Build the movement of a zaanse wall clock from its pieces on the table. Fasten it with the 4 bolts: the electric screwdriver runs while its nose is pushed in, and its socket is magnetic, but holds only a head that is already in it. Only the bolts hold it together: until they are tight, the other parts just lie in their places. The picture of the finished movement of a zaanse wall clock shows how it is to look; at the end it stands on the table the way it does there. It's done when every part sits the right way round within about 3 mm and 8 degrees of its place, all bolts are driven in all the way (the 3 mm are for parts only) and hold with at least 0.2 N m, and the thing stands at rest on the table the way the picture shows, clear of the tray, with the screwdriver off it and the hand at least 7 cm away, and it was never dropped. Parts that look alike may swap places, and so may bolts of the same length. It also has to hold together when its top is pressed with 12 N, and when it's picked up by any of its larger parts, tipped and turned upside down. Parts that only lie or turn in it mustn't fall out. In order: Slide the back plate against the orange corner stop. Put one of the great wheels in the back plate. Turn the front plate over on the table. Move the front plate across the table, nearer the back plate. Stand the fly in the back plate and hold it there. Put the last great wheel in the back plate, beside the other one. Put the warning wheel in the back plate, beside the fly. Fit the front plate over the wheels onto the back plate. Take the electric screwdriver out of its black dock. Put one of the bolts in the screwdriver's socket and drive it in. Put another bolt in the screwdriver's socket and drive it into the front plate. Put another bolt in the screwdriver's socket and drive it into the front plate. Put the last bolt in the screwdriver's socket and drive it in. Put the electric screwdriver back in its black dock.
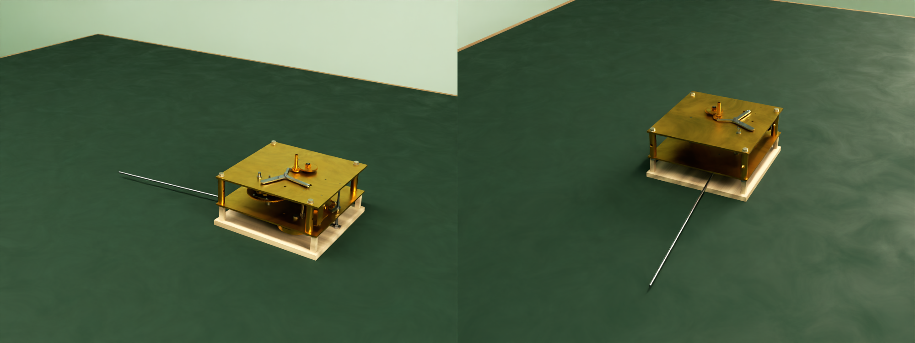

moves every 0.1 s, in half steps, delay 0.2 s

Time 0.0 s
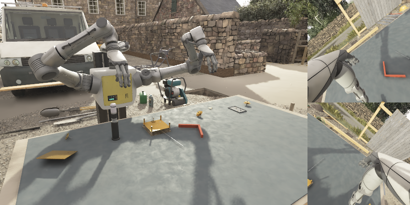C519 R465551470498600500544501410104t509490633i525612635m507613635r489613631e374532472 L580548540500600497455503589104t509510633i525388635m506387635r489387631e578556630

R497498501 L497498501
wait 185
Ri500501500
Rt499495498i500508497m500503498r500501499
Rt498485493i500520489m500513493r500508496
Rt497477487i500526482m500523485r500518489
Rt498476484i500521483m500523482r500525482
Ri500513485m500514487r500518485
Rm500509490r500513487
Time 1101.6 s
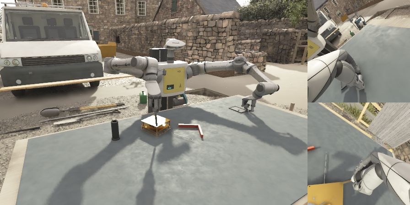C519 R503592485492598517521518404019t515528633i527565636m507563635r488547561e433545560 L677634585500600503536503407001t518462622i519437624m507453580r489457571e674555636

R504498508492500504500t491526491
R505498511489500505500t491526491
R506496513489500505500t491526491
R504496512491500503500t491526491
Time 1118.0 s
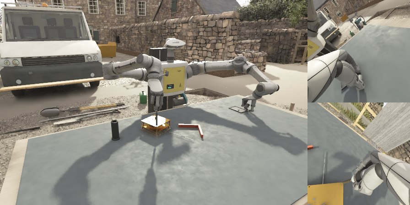C519 R505591488487599505520508402019t515528633i526565636m506563635r488546560e431554559 L677634585500600503536503407001t518462622i519437624m507453580r489457571e674554635

Rt491527491 L497466501500514500500
Rt491527491 L495468504500526500500i500499499
Rt491527491 L491478503500540500500
Rt490527491 L489488502503552499500t500501500i500499500
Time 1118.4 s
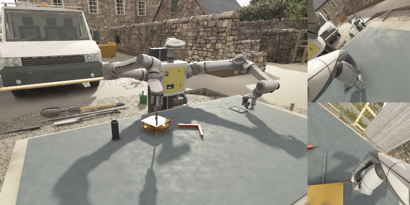C519 R505591488487599505520508402020t515528633i526565636m507563635r488546560e431554559 L676629585500600503531503405001t518462622i519437624m507453580r489457571e673552635

Rt490527491 L489492502503556499500
Rt490527491 L489492502503554499500
Rt490527491 L488492504503554499500
Rt490527491 L488494504503556499500
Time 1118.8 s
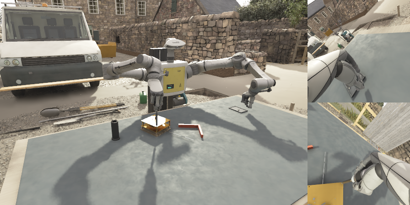C519 R505591488487599505520508402020t515528633i526565636m507563635r488546560e431554559 L675626585501600504497504400002t518463622i519436624m507453580r489457571e671547635

Rt490527491 L488494504500556500500
Rt490527491 L488494504500554500500
Rt490527491 L488492504501554498500
Rt490527491 L488494504501554498500e491474506
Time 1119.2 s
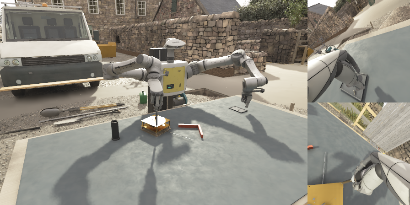C519 R505591488487599505520508402020t515528633i526565636m507563635r488546560e431554559 L674625586503600504457505410002t517463622i519436624m507453580r489457571e670541636

Rt490527491 L489494502501554498500
Rt490527491 L489494502501554498500
Rt490527491 L487494501501554498500
Rt490527491 L486494503501554498500
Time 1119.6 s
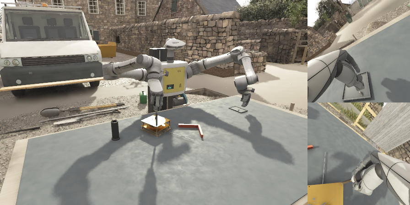C519 R505591488487599506520508402020t515528633i526565636m507563635r488546560e431554559 L672624586505600503425506434002t517463622i519436624m507453580r489457571e669536638

Rt490527491 L488494504501554498500
Rt490527491 L488496504498554499500
Rt490527491 L489496505498556499500
Rt490527491 L489496505500556500500
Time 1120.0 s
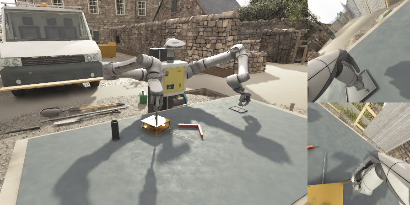C519 R505591488487599506520508402020t515528633i526565636m507563635r488546560e431554559 L670623585508600502405508469002t517463622i519436624m507453580r489457571e670531643

Rt490527491 L488498504498554499500e508488534
Rt490527491 L488498504498554499500
Rt490527491 L488498504499554497500
Rt490527491i498484494 L489498505498554499500
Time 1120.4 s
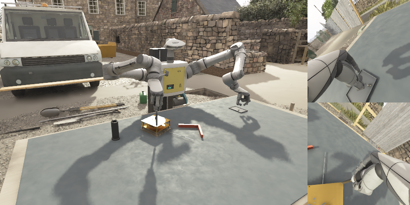C519 R505591488487599505520508402020t515528633i526565636m507563635r488546560e431554559 L668623584509600498401509510002t517463622i519436624m507453580r489457571e672528651

Rt490527491 L491498506498554499500
Rt490527490i497485494 L491498506498554499500
Rt490527491i496486495 L491498503498556499500e516502552
Rt490527491 L491498503497554501500
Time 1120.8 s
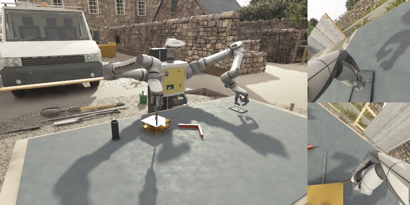C519 R505591488487599506520508402019t515528633i528564636m507563635r489547560e431554559 L666623583509599495413510548002t517463622i519436624m507453580r489457571e675528661

Rt490527490 L491498503497550501500
Rt490527491i496485494 L492498504499542502500
Rt490527491 L495498504499530502500
Rt490527491 L498500503499518502500
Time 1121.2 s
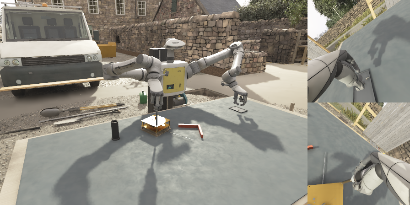C519 R505591488487599505520508402019t515528633i528564636m507563635r489547560e431554559 L663622582507599491439512578002t517463622i519436624m507453580r489457571e678528672

Rt490527491
Rt490527491
Rt490527491
Rt490527491
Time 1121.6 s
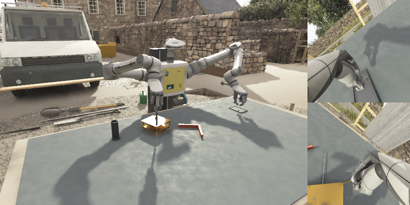C519 R505591488487599505520508402019t515528633i528564636m507563635r489547560e431554559 L662623582505599490452511587002t517463622i519436624m507453580r489457571e679529676

Rt490527491
Rt490527491
Rt490527491
Rt490527491
Rt490527491
Rt490527491
Rt490527491
Rt490527491
Rt490527491
Rt490527491m500494497
Rt490526491
Rt490526491
Rt490527491
Rt490527491
Rt490527491
Rt490526491
Rt490526491
Rt490526491
Rt490526491
Rt490526491
Rt490526491
Rt490526491
Rt490526491
Rt490526491
Rt490526491i496484494
Rt490526491
Rt490526491
Rt490527491i495485494
Rt490527491
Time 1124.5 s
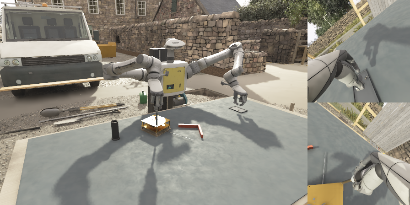C519 R505591488487599505520508402019t515528633i528564636m507563635r489547560e431554559 L662623582505599490451511587002t517463622i519436624m507453580r489457571e679529676

Rt490526491
Rt490526491i496484493
Rt490526491
Rt490526491i497483493
Rt490526491
Rt490526491
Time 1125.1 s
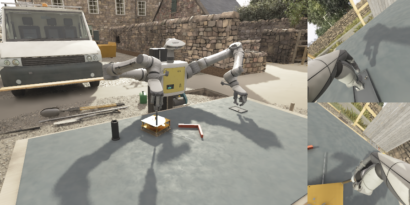C519 R505591488487599505520508402020t515528633i526564636m507563635r489547560e431554559 L662623582505599490451511587002t517463622i519436624m507453580r489457571e679529676

Rt490526491i495485494
Rt490526491
Rt490526491i495484494
Rt490526491
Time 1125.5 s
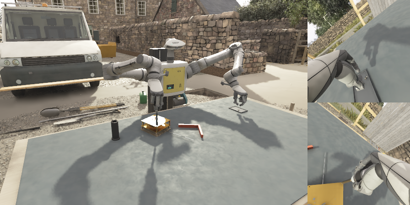C519 R505591488487599505520508402019t515528633i528564635m507563635r489547560e431554559 L662623582505599490451511587002t517463622i519436624m507453580r489457571e679529676

Rt490526491
Rt490526491
Rt490526491
Rt490526491
Rt490526491
Rt490526491
Rt490526491 L502504501498502499500
Rt490526491 L500514500
Rt490526491 L499528497500504500500
Rt490526491 L498536496499506502500
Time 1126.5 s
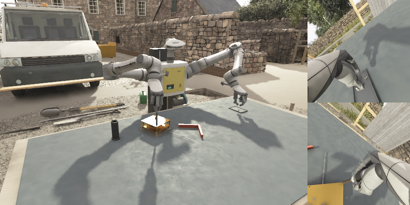C519 R505591488487599505520508402020t515528633i526565636m507563635r489547560e431554559 L662623582505599489452512587002t517463622i519436624m507453580r489457571e680530676

Rt490526491 L499534497e503514478
Rt490526491 L500526500
Rt490526491 L501516503
Rt490526491 L501508503
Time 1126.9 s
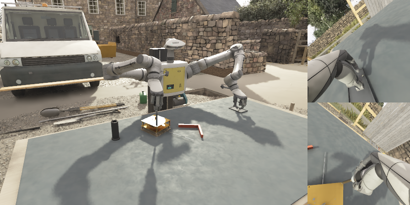C519 R505591488486599505520508402020t515528633i526565636m507563635r489547560e431554559 L662630581504599489454512588002t517463622i519436624m507453580r489457571e680533673

Rt490526491 L501502503500502500500
Rt490526491
Rt490526491
Rt490526491
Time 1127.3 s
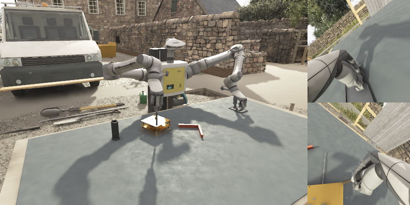C519 R505591488487599505520508402020t515528633i526565636m507563635r489547560e431554559 L662632581504599489455512588002t517463622i519436624m507453580r489457571e681534672

Rt490526491
Rt490526491
Rt490526491 L500498500
Rt490526491 L500500500
Rt490526491 L498502499
Rt490526491 L500504500
Rt490526491 L502504501
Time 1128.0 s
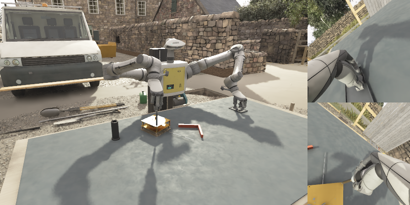C519 R505591488487599505520508402020t515528633i526565636m507563635r489547560e431554559 L662633581504599489455512589002t517463622i519436624m507453580r489457571e681534671

Rt490526491 L501502503
Rt490526491
Rt490526491
Rt490526491 Lt500501501
Rt490526491i497483493 Li500499500
Rt490526491
Rt490526491 L499502502t500502501
